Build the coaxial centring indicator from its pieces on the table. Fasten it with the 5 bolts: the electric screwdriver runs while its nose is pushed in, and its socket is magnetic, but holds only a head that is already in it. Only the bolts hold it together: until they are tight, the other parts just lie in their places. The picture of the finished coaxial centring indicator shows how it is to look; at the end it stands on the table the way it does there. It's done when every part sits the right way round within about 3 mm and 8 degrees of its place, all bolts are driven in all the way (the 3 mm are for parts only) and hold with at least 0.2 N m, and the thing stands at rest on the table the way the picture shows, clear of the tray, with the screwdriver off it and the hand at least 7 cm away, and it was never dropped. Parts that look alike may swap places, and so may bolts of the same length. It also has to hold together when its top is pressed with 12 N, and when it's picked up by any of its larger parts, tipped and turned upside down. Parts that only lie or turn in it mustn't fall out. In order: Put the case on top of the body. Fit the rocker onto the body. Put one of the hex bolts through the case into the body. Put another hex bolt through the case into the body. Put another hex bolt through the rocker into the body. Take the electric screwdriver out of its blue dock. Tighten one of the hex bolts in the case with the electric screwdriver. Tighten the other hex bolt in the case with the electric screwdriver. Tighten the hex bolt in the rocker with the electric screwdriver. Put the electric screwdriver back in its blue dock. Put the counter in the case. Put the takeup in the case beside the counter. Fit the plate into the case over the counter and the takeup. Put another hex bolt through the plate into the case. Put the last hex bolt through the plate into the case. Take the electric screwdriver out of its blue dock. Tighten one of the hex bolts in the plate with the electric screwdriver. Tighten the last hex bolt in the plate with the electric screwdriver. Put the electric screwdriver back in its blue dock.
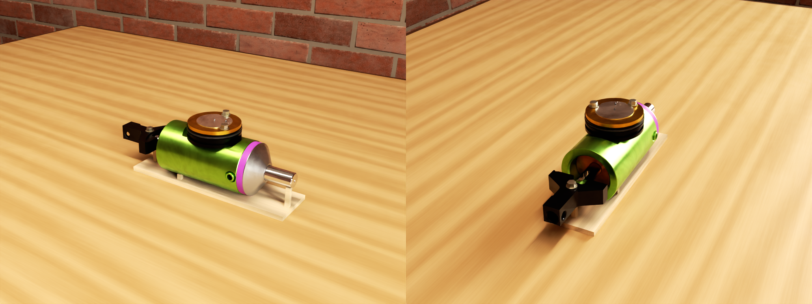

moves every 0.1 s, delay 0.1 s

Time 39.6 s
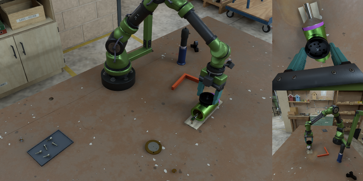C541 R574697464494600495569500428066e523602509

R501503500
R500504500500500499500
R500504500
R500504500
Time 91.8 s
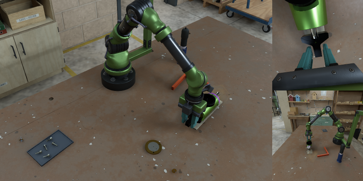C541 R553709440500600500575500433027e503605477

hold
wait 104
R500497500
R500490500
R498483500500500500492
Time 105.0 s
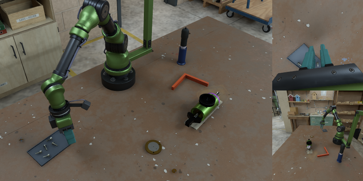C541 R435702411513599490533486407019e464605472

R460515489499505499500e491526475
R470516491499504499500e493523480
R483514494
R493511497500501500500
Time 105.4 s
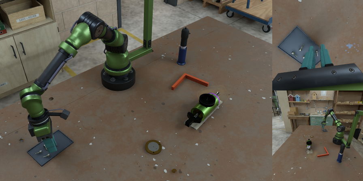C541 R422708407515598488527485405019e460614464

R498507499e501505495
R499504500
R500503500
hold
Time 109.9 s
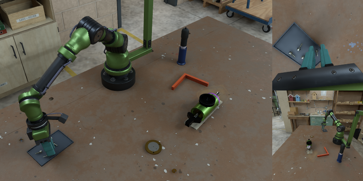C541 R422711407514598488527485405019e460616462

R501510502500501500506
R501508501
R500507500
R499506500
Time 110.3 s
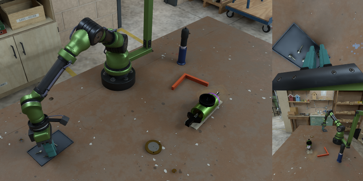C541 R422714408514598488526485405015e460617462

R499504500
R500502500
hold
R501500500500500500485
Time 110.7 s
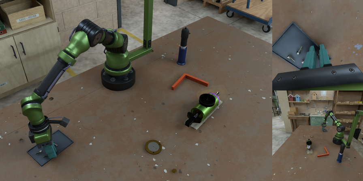C541 R422716408514598488526485405015e460618461

hold
hold
hold
hold
hold
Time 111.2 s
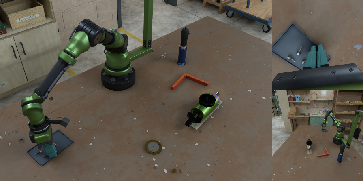C541 R422716408514598488526485405007e460618461

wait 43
R499495500
R499487500
R505477500
R513469501501500498500
R527470506503499496500
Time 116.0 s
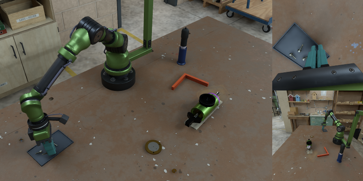C541 R423709408514598488526485405007e462613464

R541476510505498493500
R550482513506498492500
R553485513506498491500
R555487514506497490500
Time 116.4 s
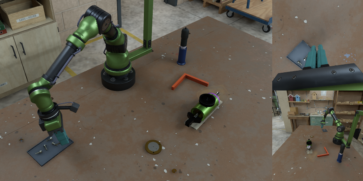C541 R441699412524597495527488404007e469606470

R555490514506497489500
R555491514506497489500
R555491514506497489500
R556492514507497488500
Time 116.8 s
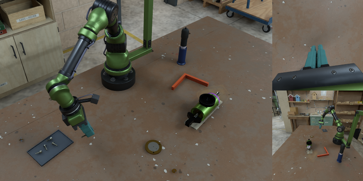C541 R464695418538592504530492405007e475602475

R556494514507498488500
R555494513507498488500
R554492512506497487500
R554492513506497487500
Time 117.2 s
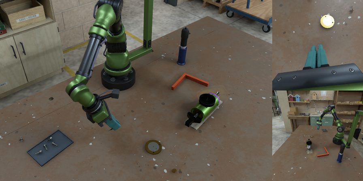C541 R488692423553583514532496405007e479600476

R555492514506497487500
R554492516507497487500
R552492518507498486500
R551493520507498486500
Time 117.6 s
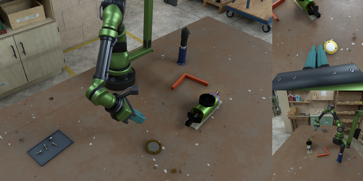C541 R511688430567570524536498407007e482600476

R551493522506498486500
R550492525506498486500
R549492527506498487500
R548492529506497487500
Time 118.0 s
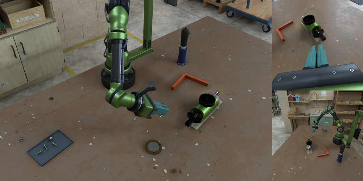C541 R533685439579552532538499407007e486601477

R546492532506497486500
R544494533506498486500
R543496533506499486500
R543499533506499487500
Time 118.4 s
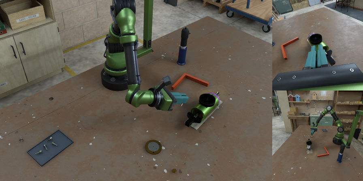C541 R552682453586532539541499409007e491602476

R543501533506499487500
R539506531505499488500
R532512526504499490500
R522515518503499493500
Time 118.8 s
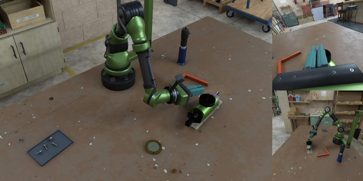C541 R570684466590513542542499409007e498609470

R512514510501500496500
R504510504
R501507500500500500500
R500504499
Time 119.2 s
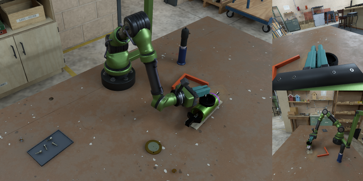C541 R574689470590508542543498410007e500613467

R500502500
hold
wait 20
R500501500
R499501500
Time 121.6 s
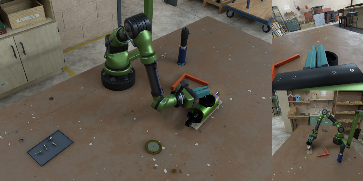C541 R574690470590508543543498410007e501614466

R499501500499500500500
R499501500
hold
hold
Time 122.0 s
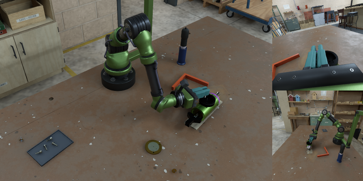C541 R574690470590508543543497410007e500614466

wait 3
R500502500
R500503500500500499500
R500503500
R500502500
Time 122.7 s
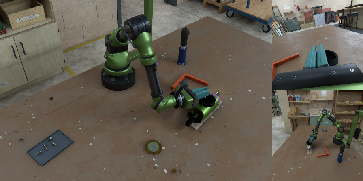C541 R574691470590507543543497410007e500615465

hold
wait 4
R500501500
R500502500
R500503500
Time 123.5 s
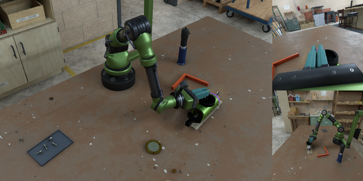C541 R574692470590507543543497410007e501615465

R500503500
R500503500
hold
R500501500500500500514
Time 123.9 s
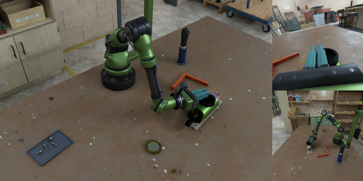C541 R574693470590507543543497410007e501616464

R500501500500500500505
hold
hold
hold
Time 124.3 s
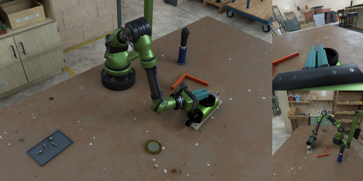C541 R574693470590507543543497410021e501616464

hold
hold
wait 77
R500494500
R500486499500500500507
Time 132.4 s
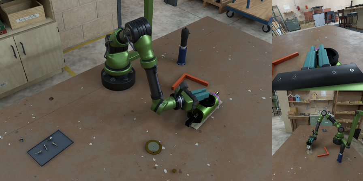C541 R574693470590507543543497410012e501616465

R494480494499500502500
R486478487498500504500
R475481479497499507500
R466487472496499510500
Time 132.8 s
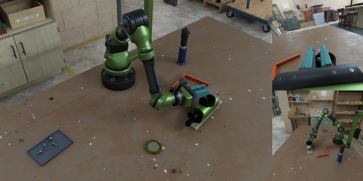C541 R570685466590512542543497410019e496607471

R460493468495499512500
R458498467494498512500
R457502468494498512500
R456504469494499513500
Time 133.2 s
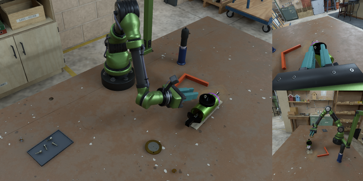C541 R553682453585530543545498411019e489603474

R455506470494499513500
R455507470495498512500
R453508472495498512500
R452509474494498513500
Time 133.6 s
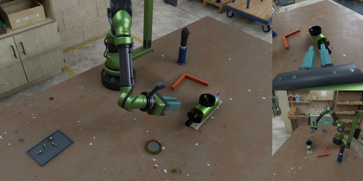C541 R533685440577549541547499412019e485603473

R450509477494498513500
R448508480494498513500
R446507483495498513500
R446507485495498513500
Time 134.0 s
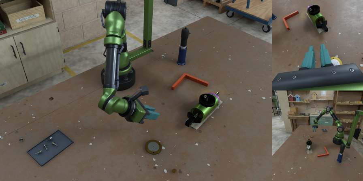C541 R512688431565566538550501413019e480604471

R446506488495498513500
R446505491494498513500
R446506494494498513500
R445507496495497513500
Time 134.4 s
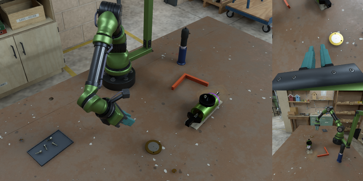C541 R488690426550580534552504414019e476604471

R443508499495497513500
R443508502495498513500
R444508504495498513500
R444509505495498513500
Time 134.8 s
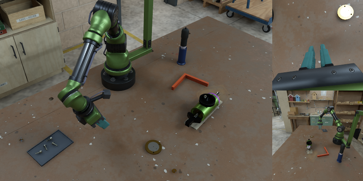C541 R464694427533590529553508416019e472604472

R445511504495498513500
R446511503496498512500
R446513502496498512500
R445515501496498511500
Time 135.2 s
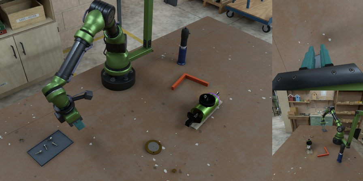C541 R441698428516596524554512417019e468605471

R451518500496498510500
R459520499497499508500
R474519499498499506500
R487515499
